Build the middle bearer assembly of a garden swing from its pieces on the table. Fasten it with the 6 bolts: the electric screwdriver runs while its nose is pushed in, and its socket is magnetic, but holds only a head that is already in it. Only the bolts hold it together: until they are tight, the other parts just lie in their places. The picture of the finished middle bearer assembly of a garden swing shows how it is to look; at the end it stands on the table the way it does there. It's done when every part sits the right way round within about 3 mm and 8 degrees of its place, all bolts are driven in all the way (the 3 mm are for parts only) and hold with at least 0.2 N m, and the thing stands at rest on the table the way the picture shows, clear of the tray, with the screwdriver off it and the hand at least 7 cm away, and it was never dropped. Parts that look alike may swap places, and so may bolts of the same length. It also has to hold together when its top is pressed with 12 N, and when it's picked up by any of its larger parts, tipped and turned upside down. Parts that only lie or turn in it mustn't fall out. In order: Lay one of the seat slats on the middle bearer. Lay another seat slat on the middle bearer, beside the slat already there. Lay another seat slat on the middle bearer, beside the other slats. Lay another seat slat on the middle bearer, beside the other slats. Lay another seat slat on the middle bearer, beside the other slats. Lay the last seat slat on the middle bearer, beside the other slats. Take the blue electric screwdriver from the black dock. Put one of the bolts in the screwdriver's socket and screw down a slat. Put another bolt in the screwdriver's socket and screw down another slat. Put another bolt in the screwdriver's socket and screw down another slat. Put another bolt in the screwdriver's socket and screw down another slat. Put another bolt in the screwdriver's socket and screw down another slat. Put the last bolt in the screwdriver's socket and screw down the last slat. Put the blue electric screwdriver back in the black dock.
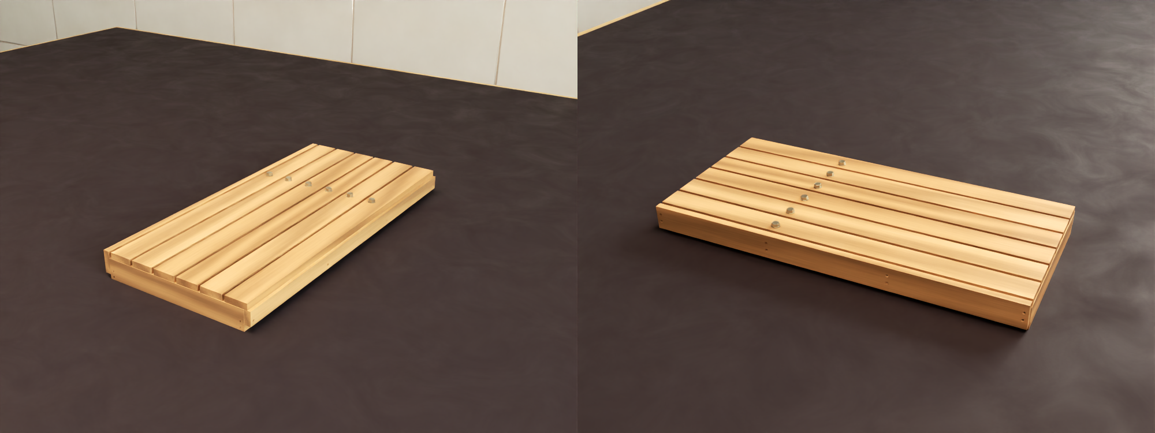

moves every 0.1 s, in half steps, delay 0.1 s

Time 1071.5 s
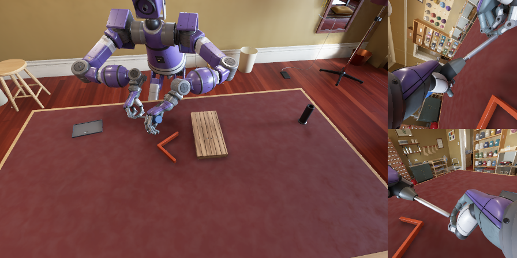C547 R432675432547573451430497429000t517541606i519554607m506545563r490543556e354643487 L459662398497583445590526535000t519432614i521426625m505458621r487439621e542630477

R500500500
R502498498
hold
hold
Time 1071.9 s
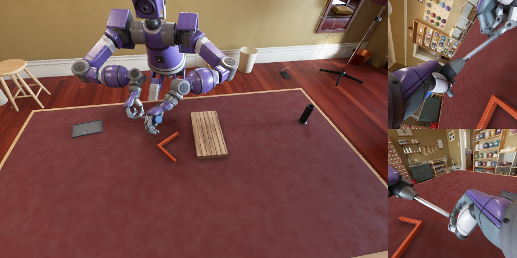C547 R432675431546574451430497429000t517541606i519554607m506545563r490543556e355643486 L459662398497583445590526535000t519432614i521426625m505458621r487439621e542630477

Rt501503499
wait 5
R500502502
R498502502
hold
R500500498
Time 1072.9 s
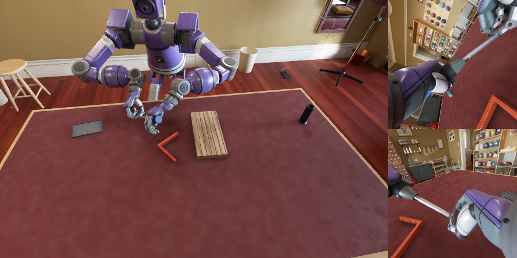C547 R432676432546574451430497429000t518541606i519554607m506545563r490543556e354643487 L459662398497583445590526535000t519432614i521426625m505458621r487439621e542630477

R502498498
hold
hold
hold
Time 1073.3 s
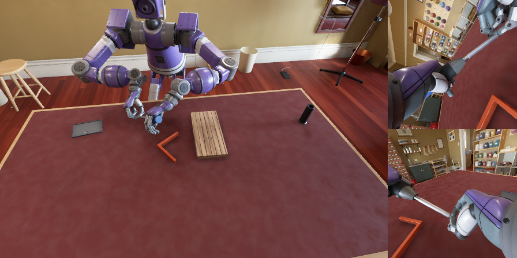C547 R432676431546574451430497429000t518541606i519554607m506545563r490543556e355643486 L459662398497583445590526535000t519432614i521426625m505458621r487439621e542630477

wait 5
R500500500504496496500
R500500500509492489500
R498500498513488485500
R500500498517484483500e467482518
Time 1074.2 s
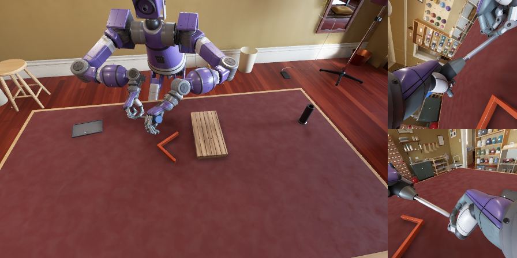C547 R433676432551573455432502427000t518541606i519554607m506545563r490543556e353643488 L459662398497583445590526535000t518432614i521426625m505458621r487439621e542630477

R500500498519482481500
R500500500519482481500
R498502498519484481500
R498500498517484481500
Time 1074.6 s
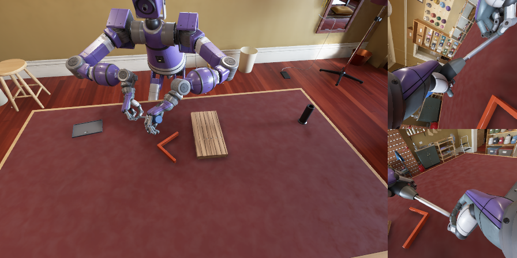C547 R433676432566570472443521420000t518541606i519554607m506545563r490543556e346640492 L459662398497583445590526535000t518432614i521426625m505458621r487439621e542630477

R500500498515486483500
R500500498511490487500
R498498498506494494500i501494495
R500498498502498498500
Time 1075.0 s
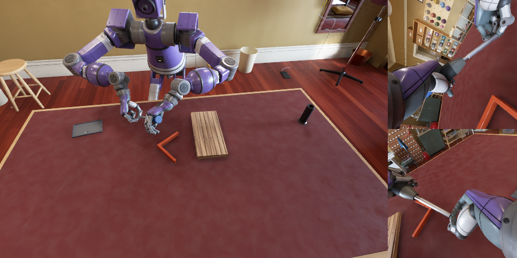C547 R434676432576563486455536418000t518541606i519554607m506545563r490543556e342638495 L459662398497583445590526535000t518432614i521426625m505458621r487439621e542630477

Lt503480485
R500498500 Li500510499
hold
hold
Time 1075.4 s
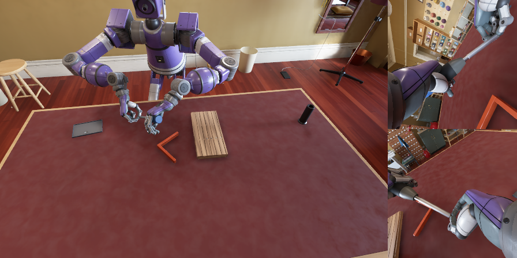C547 R433676432577563488456537418000t518541606i519554607m506545563r490543556e342637495 L459662398497583445590526535000t519432614i521426625m505458621r487439621e542630477

Li500511498
R500498500504496496500e496490498
R498498500509492491500
R498500500513488487500
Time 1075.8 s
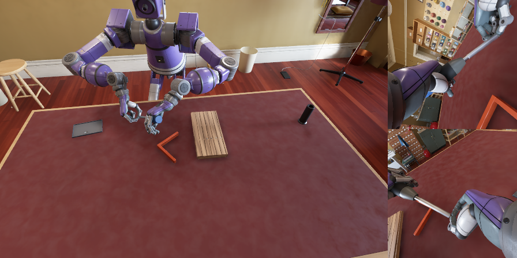C547 R433675432578562489458539418000t518541606i519554607m506545563r490543556e341637495 L459662398497583445590526535000t519432614i522426625m505458621r487439621e542630477

R498500500517484483500
R498500498519482481500
R500502498519484481500t501505497i501497500
R500504500519484483500
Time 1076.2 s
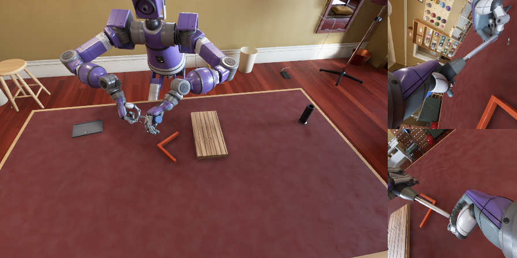C547 R433675432585552505472553420000t518541606i519552605m506545563r490543556e339634496 L459662398497583445590526535000t519432614i522426625m505458621r487439621e542631477

R500498500496502502500i501496499
Rt500505497
Ri500496498
hold
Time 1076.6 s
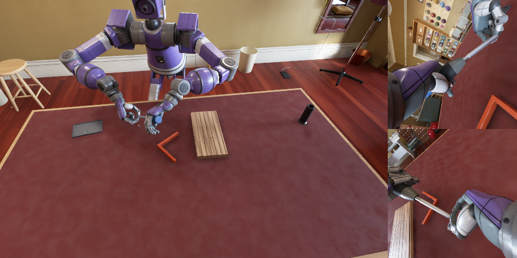C547 R433675432586550508475555420000t518542606i520552607m506545563r490543556e339634496 L459662398497583445590526535000t519432614i522426625m505458621r487439621e542631477

hold
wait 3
Rt500503498i500498499m500500502r500499502
Rt500498499i500502500m500497504r500498506
Rt500494500i499506501m500499506r500498506
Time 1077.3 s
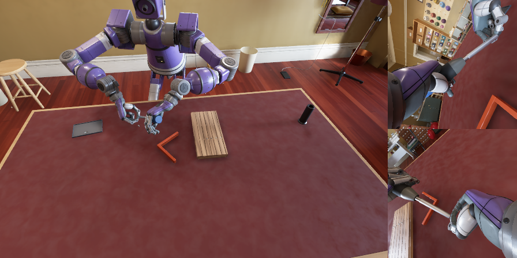C547 R433675432586550507475555420000t518542606i519552607m506544564r490543557e339634496 L459662398497583445590526535000t519432614i522426625m505458621r487439621e542631477

Rt500494501i499506501m500500509r500499506
Rr500499505
hold
R496504504m500500502
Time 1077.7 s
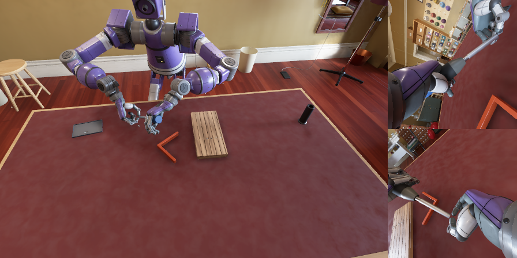C547 R433675432586550507475555420000t517536606i518558608m506543573r490541565e339634496 L459662398497583445590526535000t519432614i522426625m505458621r487439621e542631477

R493508509502500502500m500500501
R491510513
R493508513
R495504508
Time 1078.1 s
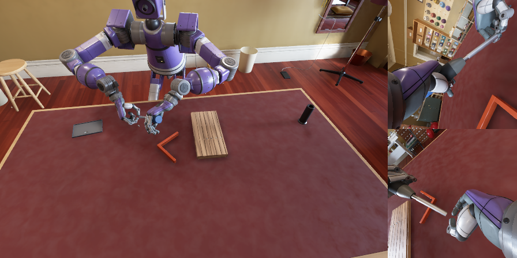C547 R432676434586551508475556421001t517535606i518559608m506543574r490540566e338634497 L459662398497583445590526535000t519432614i522426625m505458621r487439621e542631477

hold
hold
hold
hold
R500500500
hold
hold
hold
hold
hold
hold
hold
hold
hold
hold
hold
Lt503480485
hold
hold
hold
hold
hold
hold
hold
hold
hold
hold
hold
hold
Li499510498
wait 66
Li499510499
hold
hold
L500498502i499511498
L505498510500492500500
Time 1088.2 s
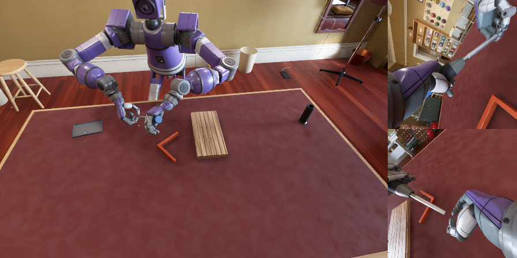C547 R431677435586551508475556421001t517535606i518559608m506543574r490540566e338634498 L459662398497583445590526535000t519432614i522426625m505458621r487439621e542631477

L509496519500482500500
L514496525500476498500
L514496529498470498500
L516494531496468498500
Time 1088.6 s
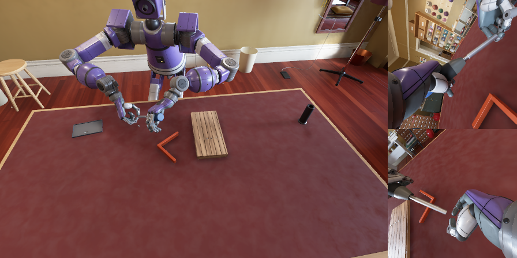C547 R431677435586550508475556421001t517535606i518559608m506543574r490540566e338634498 L461662402504583444586526545000t519432614i521426625m505458621r487439621e543632479

L518494531496468498500
L518494531494468498500
L516498531492468497500
L514496527494472498500
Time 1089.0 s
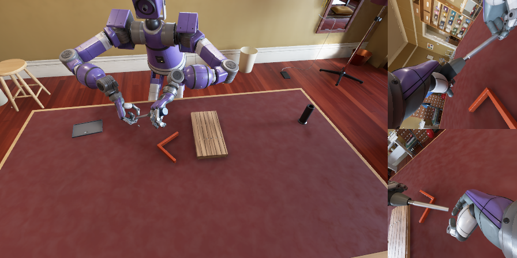C547 R431677435586550508475556421001t517535606i518559608m506543574r490540566e338634498 L466661408519580443572528563000t519432614i521426625m505458621r487439621e544636480

L512494521494478498500
L507496512496486498500
Rt500499500i500501500
R494502500494498506500
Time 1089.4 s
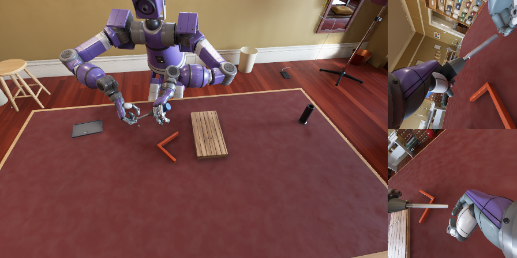C547 R431677435586551508475556421001t517535606i518559608m506543574r490540566e338634498 L469660413529577443561531573000t519432614i521426625m505458621r487439621e542639480

R488504501489494515500
R484504503486490523500
R480506505484488525500
R478504506482488527500
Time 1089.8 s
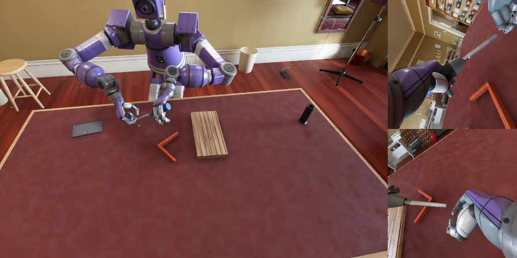C547 R429678435580559508473547416002t517535606i518560608m506543574r490540566e337633498 L469660413529577443561530573000t519432614i521426625m505458621r487439621e542639480

R480504505482486527500
R482506505484484529500
R480506503484484529500
R480506501486484527500
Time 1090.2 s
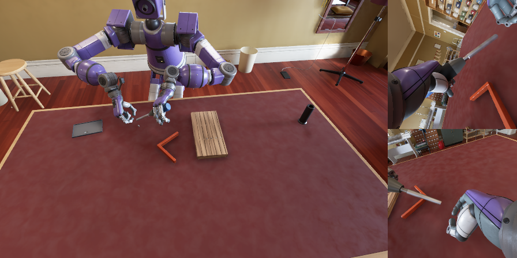C547 R424680436565576506474530408002t517535606i518560608m506543574r490540566e336631499 L469660413530577443561530573000t519432614i521426625m505458621r487439621e542639480

R480508503488484527500
R480508503488482527500
R478506504488482527500
R478506506488482529500
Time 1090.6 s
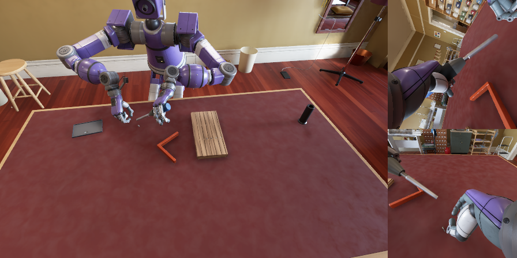C547 R419682437547588505482515403002t517535606i518560608m506543574r490540566e336629498 L469660413529577443561530573000t519432614i521426625m505458621r487439621e542639480

R478506506490482529500e500484494
R480506505492480529500 Le502494500
R480506505492480529500
R482508503494480529500
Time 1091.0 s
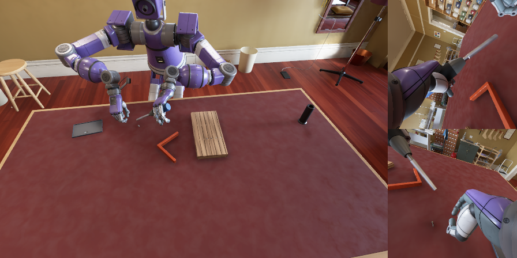C547 R413683438526597503494505400002t517535606i518560608m506543574r490540566e336626498 L469660413529577444561530573000t519432614i521426625m505458621r487439621e542639480

R482510503496480528500
R484506503496482524500
R488504503497486520500
R492502501497492512500
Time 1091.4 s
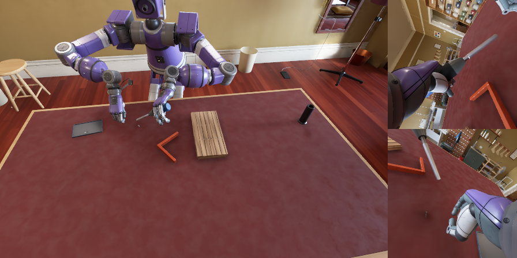C547 R408685439505600501508501400002t517535606i518560608m506543574r490540566e337624496 L469660413530577444561530573000t519432614i521426625m505458621r487439621e542639480

hold
hold
hold
hold
hold
Lt502480485
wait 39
L500498500
L499500488504506502500
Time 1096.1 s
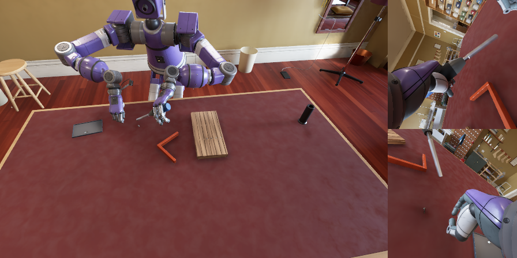C547 R407686439500600500512500401002t517535606i518560608m506543574r490540566e337624496 L469660413529577443561530573000t519432614i521426625m505458621r487439621e542639480

L498502474506514504500i500510498
L497504460506522506500
L497506454509528507500
L499504460506524506500i500510499
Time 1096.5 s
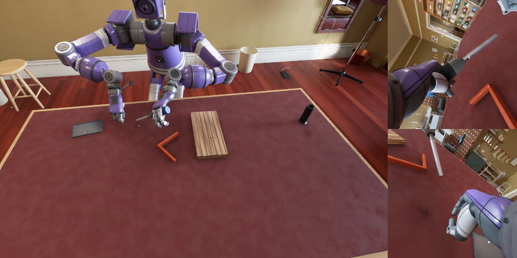C547 R407686439500600500512500401002t517535606i518560608m506543574r490540566e337624496 L468661407523579444568529568000t519432614i522426625m505458621r487439621e543637480

L500500468504518506500
L499498484
L500496494500504502500t503480485
L500498500500502502500
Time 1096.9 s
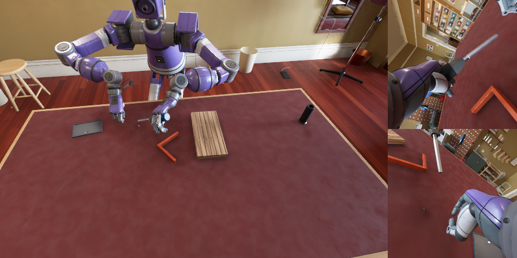C547 R407686439500600500512500401002t517535606i518560608m506543574r490540566e337624496 L468662400513582444575528559000t519432614i522426625m505458621r487439621e544635480

hold
hold
R500500502
R504502504500510500500
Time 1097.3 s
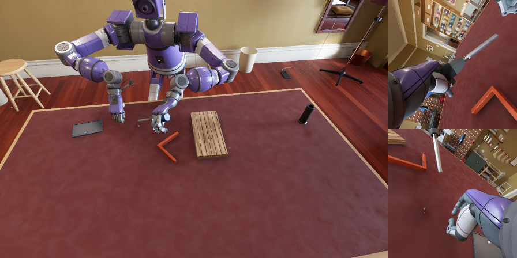C547 R407686439500600500512500401002t517535606i518560608m506543574r490540566e337624496 L468662400512582444576529559000t519432614i522426625m505458621r487439621e544635480

R510504505500522502500
R516506505500528502500
R521508506500534500500
R521508508500536500500e538514467
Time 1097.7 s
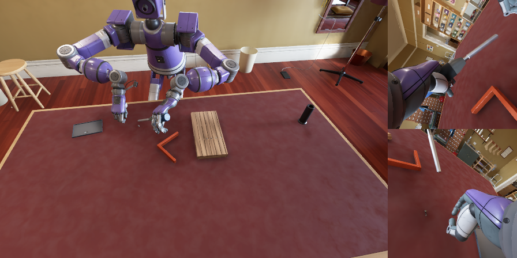C547 R410687440499600500495500400002t517535606i518560608m506543574r490540566e340626493 L468662400512582444576529559000t519432614i522426625m505458621r487439621e544635480

R521508510500536500500
R519508509500536502500
R517508509500536502500
R519508509500536500500
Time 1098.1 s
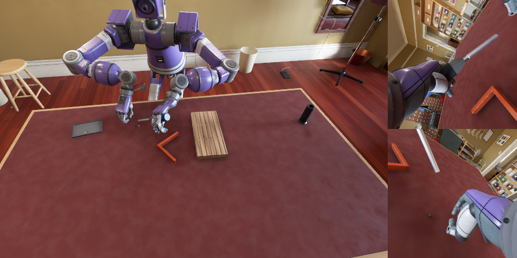C547 R414688442499600500467500405002t517535606i518560608m506543574r490540566e349630486 L468662400512582444576529559000t519432614i522426625m505458621r487439621e544635480

R521508510500536500500e546516473
R519508511500534502500
R519508511500536502500e546508474
R519508509500536500500e546498474
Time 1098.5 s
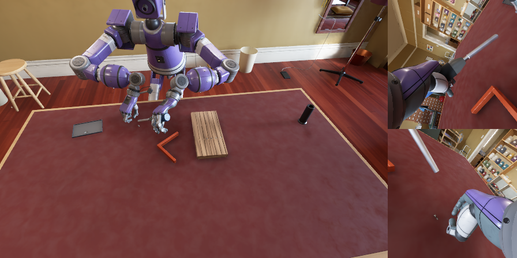C547 R418690444499600501443500418002t517535606i518560608m506543574r490540566e358634480 L468662400512582444576528559000t519432614i522426625m505458621r487439621e544635480

R519508509500536500500e544494475
R517506507502530500500e541490479
R513504507502524500500e531486484
R506502506500514500500
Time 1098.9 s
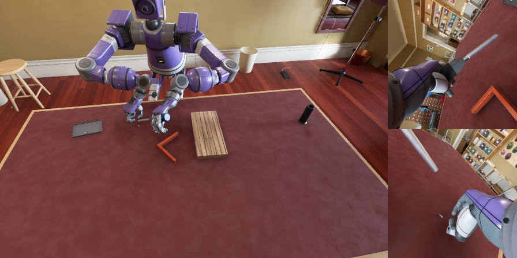C547 R422692445500600501424501435002t517535606i518560608m506543574r490540566e368633475 L468662400512582444576529559000t519432614i522426625m505458621r487439621e544635480

R502500502 Li499511498
hold
Lt503480486
hold
Lt503480485
Li499510499
hold
hold
Li500511498
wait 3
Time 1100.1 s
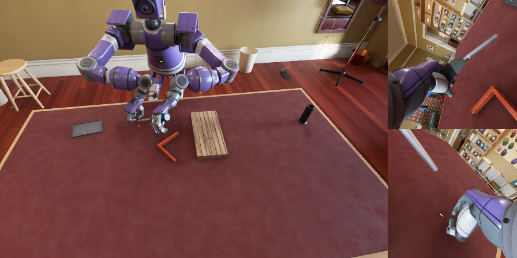C547 R423692446500600501422501438002t517535606i518560608m506543574r490540566e370632474 L468662400512582444576529559000t519432614i522426625m505458621r487439621e544635480

R500502498
R505508490500498500500e508486493
R509512481500494500500e513476491
R508514477500492500500
R506518477500494500500
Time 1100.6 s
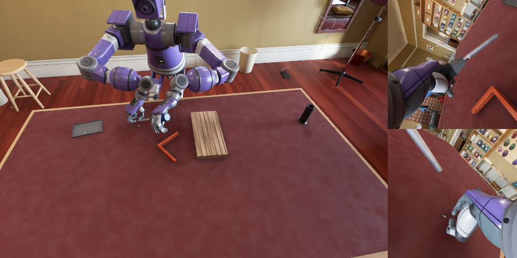C547 R424694444500600501423500436002t517535606i518560608m506543574r490540566e371630473 L468662400512582444576529559000t519432614i522426625m505458621r487439621e544635480

R503522488500496498500
R500520496
R498516500
R500512500
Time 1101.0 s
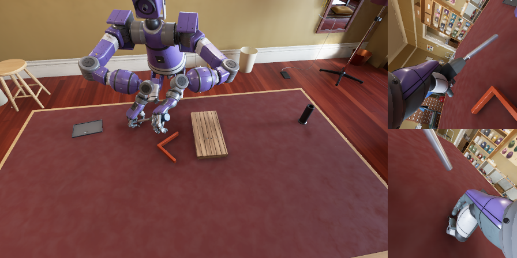C547 R424698441500600501425501434002t517535606i518560608m506543574r490540566e372631473 L468662400512582444576529559000t519432614i522426625m505458621r487439621e544635480

R502510502
R502510502
hold
Rt500502500i500498501
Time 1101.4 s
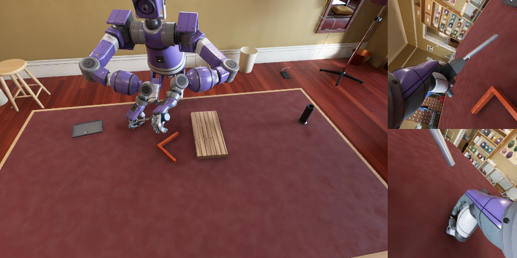C547 R424699440500600500425500434002t517535606i518560607m506543574r490540566e373632473 L468662401512582444576529559000t519432614i522426625m505458621r487439621e544635480

Ri500499500
Rt501504498i501497499m500500498r500500498
Rt501505497i501496498m500500497r500500497
Rm500500497r500500497
Ri500498500m500500497r500500497
Rt500501500i500498501m500500497r500500497
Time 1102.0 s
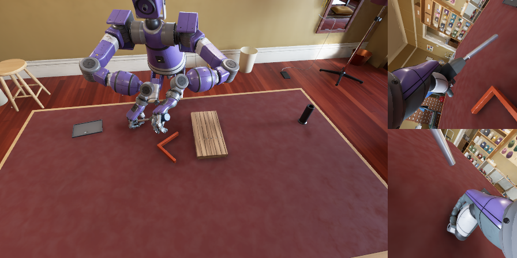C547 R424700440500600500425501434000t518540603i519556604m506543571r490540563e373632473 L468662400512582444576529559000t519432614i522426625m505458621r487439621e544635480

Rt500501500m500500497r500500497
Rt500502500i500498501m500500497r500500497
Rm500500497r500501497
Rt500502500m500500497
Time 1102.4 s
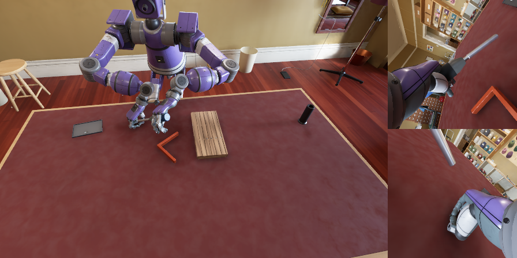C547 R424700440500600500425500434000t518540604i519555605m507543567r490540559e373632473 L468662400512582444576529559000t519432614i522426625m505458621r487439621e544635480

Rt500501500i500500501
Rt500502500i500498501m500501499r500501499
R502506504t500503499i500497500m500501499
Rm500501499r499501499
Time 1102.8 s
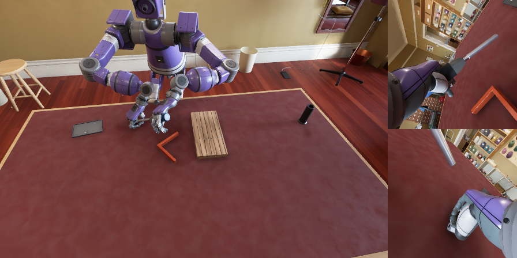C547 R424700440500600500425501434000t518541604i519555605m507544565r490542557e373632473 L468662400512582444576529559000t519432614i522426625m505458621r487439621e544635480

Rt500504498m500501499
Ri500496499
hold
Rm500500499
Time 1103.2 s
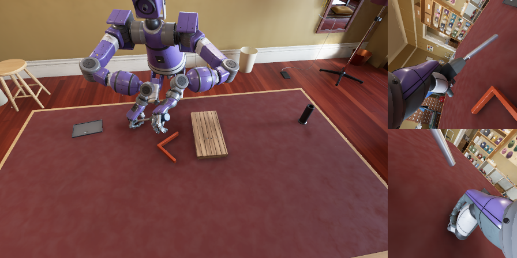C547 R424700440500600500425500434000t518541605i519555605m507545563r489543556e373632473 L468662400512582444576529559000t519432614i522426625m505458621r487439621e544635480

R502504504
R502500504
R502496504
R500490502i501496499e502488496
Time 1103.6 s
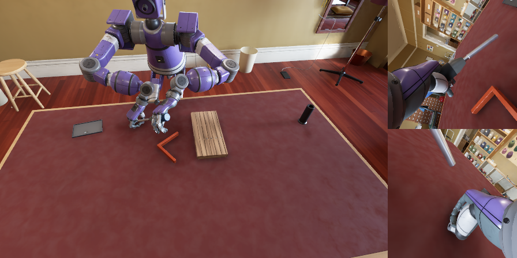C547 R425700441500600501425501434000t518541605i519555606m507545562r489543556e373632473 L468662400512582444576529559000t519432614i522426625m505458621r487439621e544635480

R500484500
R500478500t501504498i501496498
R500476500 Li499510498
R500480500
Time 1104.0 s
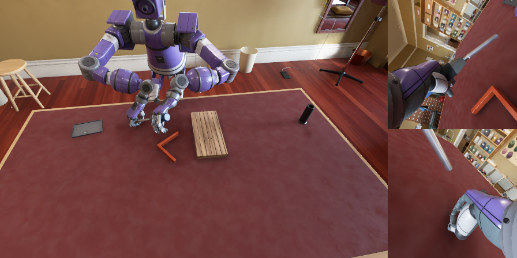C547 R425696441501600501425501434000t518541605i519554607m507545562r489543556e372630473 L468662400512582444576529559000t519432614i522426625m505458621r487439621e544635480

Ri500496498
hold
hold
hold
